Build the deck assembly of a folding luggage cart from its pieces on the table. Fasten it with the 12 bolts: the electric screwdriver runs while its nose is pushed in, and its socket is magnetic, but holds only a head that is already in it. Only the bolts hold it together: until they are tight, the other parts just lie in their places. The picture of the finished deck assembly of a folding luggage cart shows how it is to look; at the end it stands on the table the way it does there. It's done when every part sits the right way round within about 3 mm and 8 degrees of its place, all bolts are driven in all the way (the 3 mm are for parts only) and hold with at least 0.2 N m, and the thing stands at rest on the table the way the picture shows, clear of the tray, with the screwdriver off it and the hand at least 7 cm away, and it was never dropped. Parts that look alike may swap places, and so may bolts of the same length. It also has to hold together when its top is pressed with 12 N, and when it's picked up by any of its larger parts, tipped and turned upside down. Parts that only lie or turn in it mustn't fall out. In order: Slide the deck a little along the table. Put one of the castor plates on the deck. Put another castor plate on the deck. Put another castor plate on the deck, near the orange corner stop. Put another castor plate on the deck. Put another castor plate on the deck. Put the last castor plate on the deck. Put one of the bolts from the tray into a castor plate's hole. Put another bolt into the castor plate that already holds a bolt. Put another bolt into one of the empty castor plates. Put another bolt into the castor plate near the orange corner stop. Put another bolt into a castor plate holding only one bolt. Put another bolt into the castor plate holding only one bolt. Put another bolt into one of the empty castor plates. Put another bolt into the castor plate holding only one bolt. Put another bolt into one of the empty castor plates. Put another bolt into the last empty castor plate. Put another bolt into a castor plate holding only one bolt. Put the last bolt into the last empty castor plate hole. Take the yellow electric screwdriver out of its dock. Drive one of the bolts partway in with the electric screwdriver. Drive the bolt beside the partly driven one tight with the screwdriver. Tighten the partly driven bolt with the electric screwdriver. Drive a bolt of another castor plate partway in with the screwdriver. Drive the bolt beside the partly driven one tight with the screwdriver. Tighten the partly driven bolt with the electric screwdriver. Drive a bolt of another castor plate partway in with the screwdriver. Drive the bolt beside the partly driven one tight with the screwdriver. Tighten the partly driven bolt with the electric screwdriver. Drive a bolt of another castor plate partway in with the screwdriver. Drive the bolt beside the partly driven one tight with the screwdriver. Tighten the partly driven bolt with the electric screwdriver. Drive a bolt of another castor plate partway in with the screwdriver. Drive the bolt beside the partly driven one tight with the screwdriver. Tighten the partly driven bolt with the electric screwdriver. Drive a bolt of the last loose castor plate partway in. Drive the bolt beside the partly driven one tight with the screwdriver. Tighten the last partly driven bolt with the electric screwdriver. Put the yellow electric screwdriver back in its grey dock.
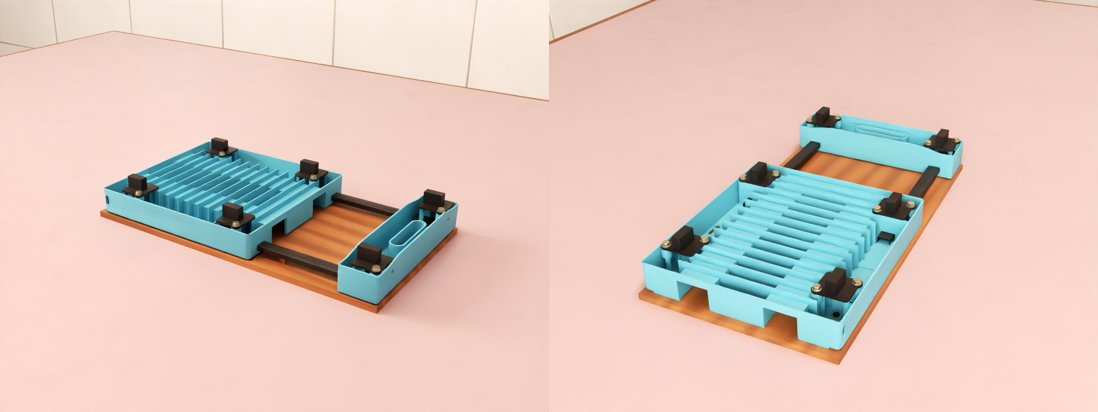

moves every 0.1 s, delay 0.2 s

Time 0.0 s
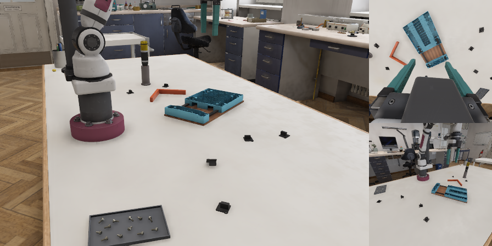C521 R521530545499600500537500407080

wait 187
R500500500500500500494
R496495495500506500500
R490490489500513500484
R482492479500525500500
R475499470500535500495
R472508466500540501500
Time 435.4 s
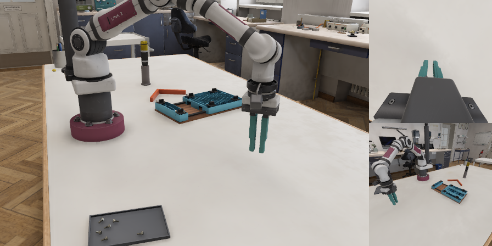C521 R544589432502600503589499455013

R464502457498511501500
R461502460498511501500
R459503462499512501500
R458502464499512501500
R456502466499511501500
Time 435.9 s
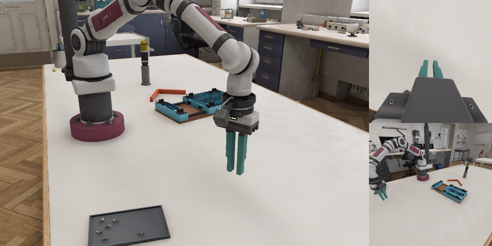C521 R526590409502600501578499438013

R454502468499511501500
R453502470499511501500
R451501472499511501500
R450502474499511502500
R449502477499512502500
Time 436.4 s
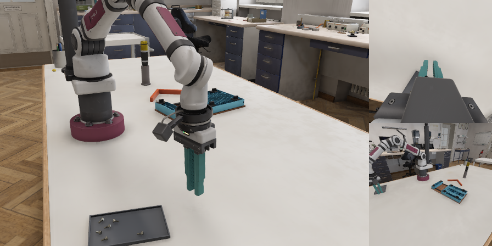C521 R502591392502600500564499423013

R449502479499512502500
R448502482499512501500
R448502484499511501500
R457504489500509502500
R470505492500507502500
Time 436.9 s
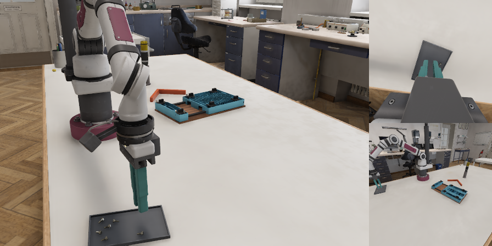C521 R478592382501600499547499412013

R483504496
hold
hold
hold
hold
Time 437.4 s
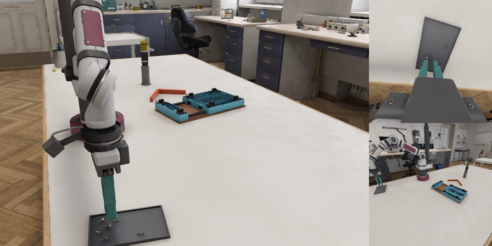C521 R464594378499600499538499408013

hold
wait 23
R499502500
R496508498500501500500
R494513497
R495514497
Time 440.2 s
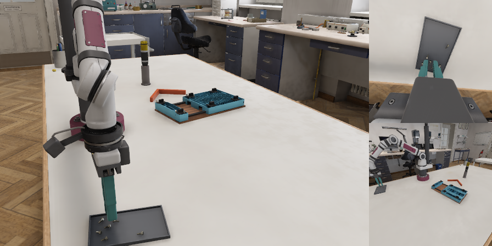C521 R464594378499600499538499408013

R497512498
R498509499
R499505500
R500503500
hold
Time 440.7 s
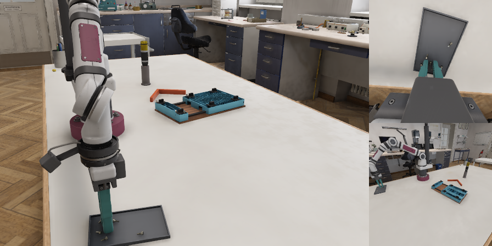C521 R462600377499600499538500407013

R500501500500500500497
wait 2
R500501500500500500497
hold
R500501500500500500497
hold
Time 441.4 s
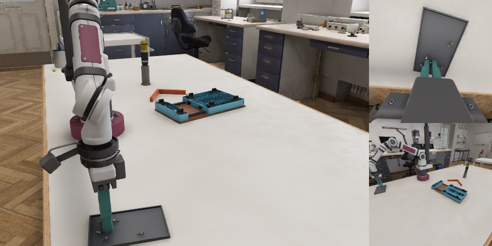C521 R462601377499600499538499407007

hold
R500501500500500500507
hold
hold
hold
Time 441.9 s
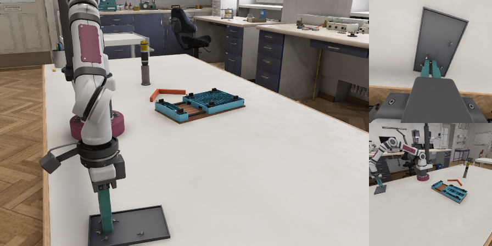C521 R462601377499600499538499407006

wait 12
R500500500
R500497500
R502494499500498500500
R507493494500490500500
R511496491500484500500
R509504494500488500500
R505508497499494500500
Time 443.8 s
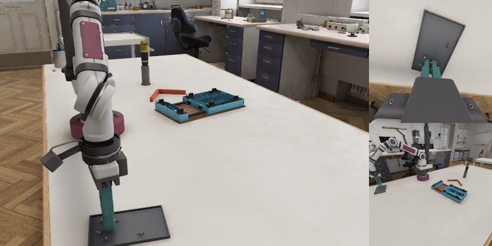C521 R464598376499600499546500411006

R501507499
hold
hold
R500501500500500500500
hold
hold
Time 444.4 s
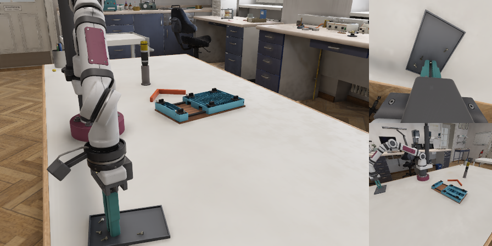C521 R466601375499600499554499416006

R500501500500500500514
R500501500500500500507
hold
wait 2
R500498500
R499495500500500500504
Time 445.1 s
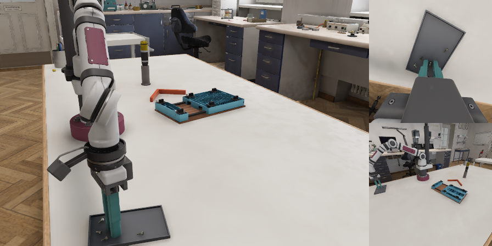C521 R466601375499600499554499416013

R499493500497500505500
R499493500492500512510
R500494500488500520500
R500495500485501525504
R501496500482500528500
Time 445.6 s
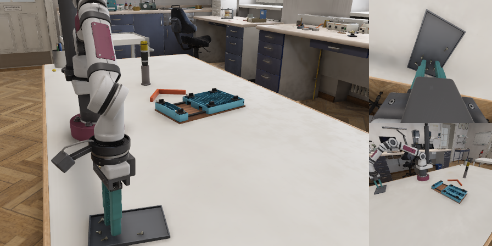C521 R465599375494600496554499416023

R502496500480500530500
R503497500478500533500
R504497500477500534500
R504497501479500531500
R503500501482500526500
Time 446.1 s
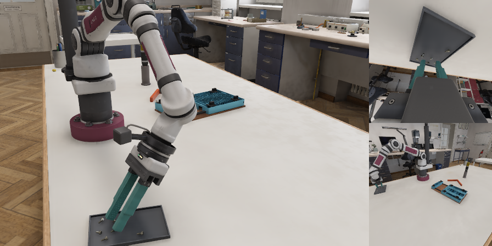C521 R465596375445576465554500416027

R501501501488500518500
hold
hold
hold
hold
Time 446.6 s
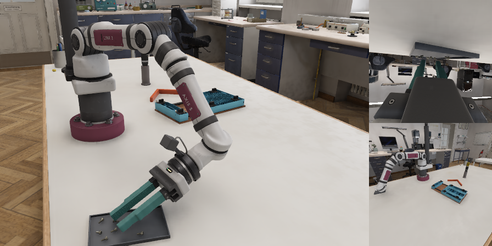C521 R467596375423540451554500416027

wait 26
R499500499500501500495
R497501498500507500500
R496502497500511500495
R497505498500509500500
R499507499500505500500
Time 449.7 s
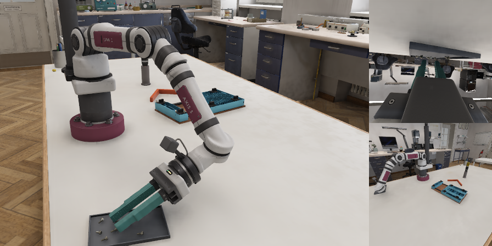C521 R466596375420540456548500412017

R500506500
R500505500
R500503500500500500500
R500501500500500500503
hold
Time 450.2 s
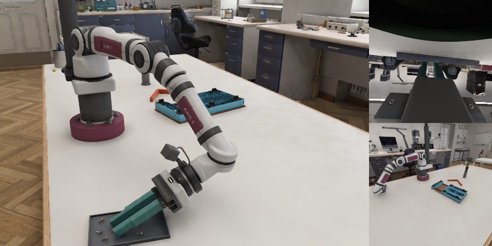C521 R465598374417540461542500409017

R499501500500500500495
R499501500500500500495
hold
R500501500500500500495
hold
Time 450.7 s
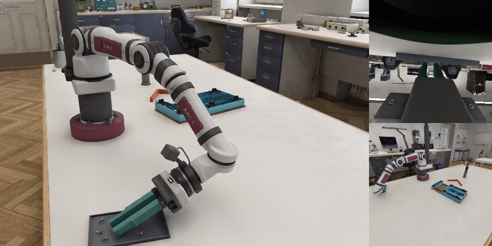C521 R465598374417539461542500409015

hold
R500501500500500499497
hold
R500501500501500500497
hold
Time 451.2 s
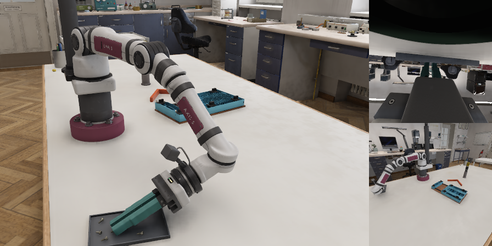C521 R465598374417539461542499409007

hold
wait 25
R500499500
R500494500
R502490503502499496500
R504490508505498489500
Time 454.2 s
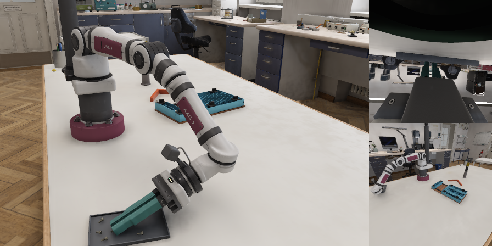C521 R465598374417539461542500409006

R510492521506494487500
R517494536506489489500
R522496547506486491500
R523496551506486492500
R524495551507486492500
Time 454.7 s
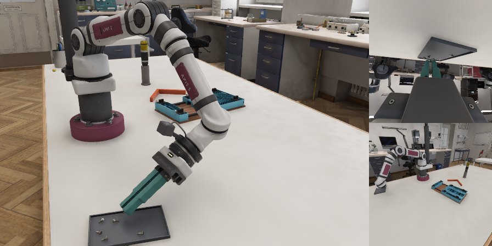C521 R471594385430555455553499415006

R524495552508486493500
R524495552508485493500
R524495553508485494500
R524496552508485494500
R524496551509485494500
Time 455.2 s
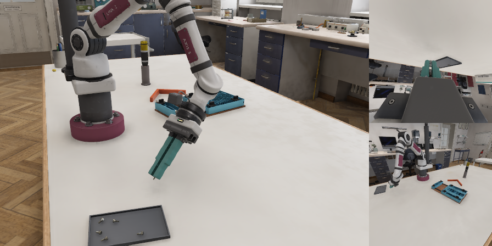C521 R483591412452569446574499433006

R524496552510485495500
R525497553510485495500
R525498553510485496500
R524498554511484496500
R523498555512484497500
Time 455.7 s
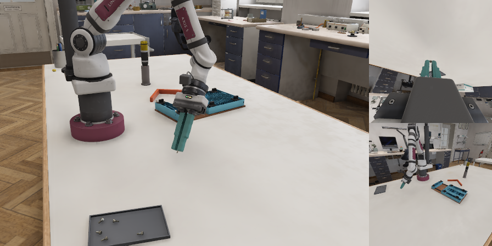C521 R496589439475580446590499456006

R523498554512484497500
R524498554512483497500
R524499554512483498500
R524500555512483499500
R524500555513483499500
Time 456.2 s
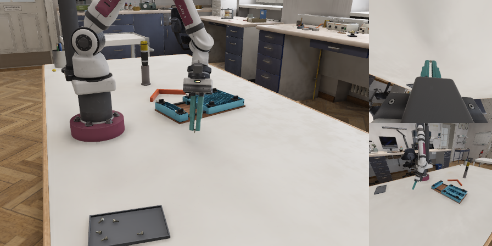C521 R508587467494590457599499484006

R524501556513482500500
R523501556513482501500
R522500556513482502500
R522500556513482502500
R521501557513482503500
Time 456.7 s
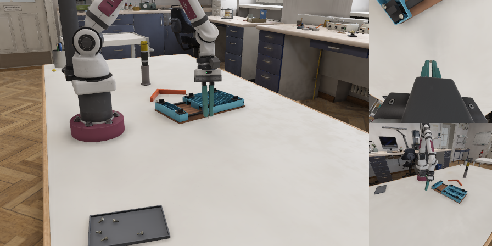C521 R519588493503597474599500511006

R521501556513483504500
R521500556513482504500
R520500556512482504500
R517501548511485504500
R513503537509488504500
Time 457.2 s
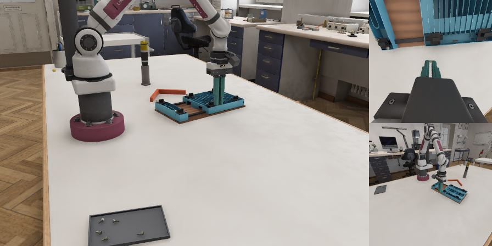C521 R531588525501600497590500544006

R508503524507492503500
hold
hold
hold
hold
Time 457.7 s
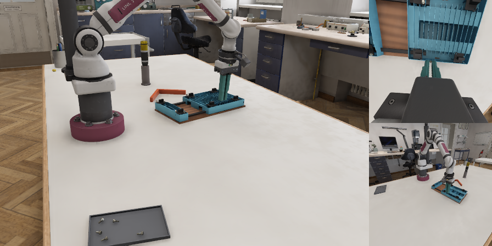C521 R535588538495600508582500557006

hold
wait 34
R498500499
R492501495
R488502492
R486503490
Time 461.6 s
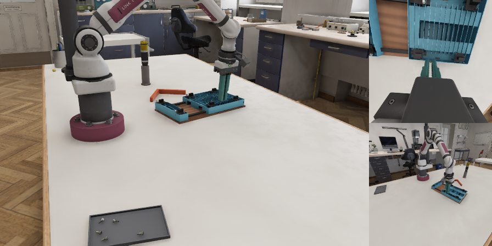C521 R535589538495600508582499557006

R489502492
R494502496
R499502499
hold
hold
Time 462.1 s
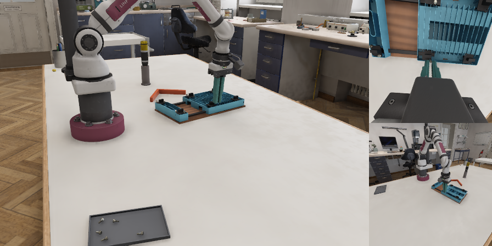C521 R530590534496600508582499557006

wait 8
R499501500
R499502500
hold
R499501500
R499502500
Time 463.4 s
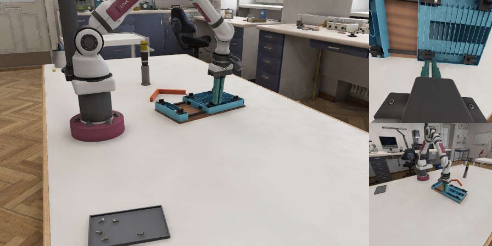C521 R530590534495600508582499557006

R499502500
R499503500
R499503500
R499503500
R499502500
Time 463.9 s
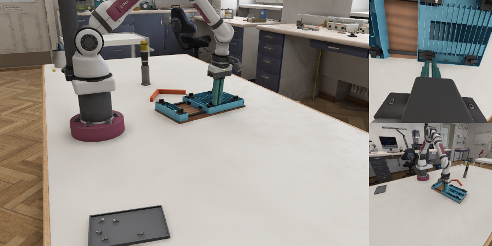C521 R529592534495600508582499557006

R499501500
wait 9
R500501500
hold
R501501500
hold
hold
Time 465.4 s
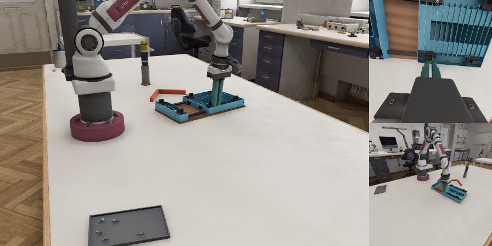C521 R529592534495600508582499557006

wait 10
R501501500
R502502500
hold
R502501500
hold
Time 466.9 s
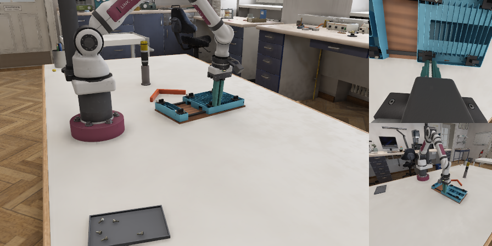C521 R529593534495600508582499557006

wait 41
R501501500
R501501500500500499504
hold
hold
R500500500
R500499500
